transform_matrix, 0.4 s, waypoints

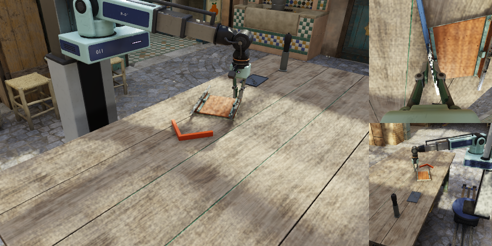R 659 247 83, 0 1 -100, -96 -28 0, 10. Base. Camera 1292 -750 610, -60 63 -50, 73 68 0
matrix: 0.280 -0.960 -0.001 0.659 -0.960 -0.280 0.006 0.247 -0.006 -0.001 -1.000 0.083; gripper: 0.010
base: 0.000 0.000 0.000

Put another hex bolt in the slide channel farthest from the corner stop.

matrix: -0.204 -0.979 0.001 0.637 -0.979 0.204 0.003 0.304 -0.003 -0.001 -1.000 0.084
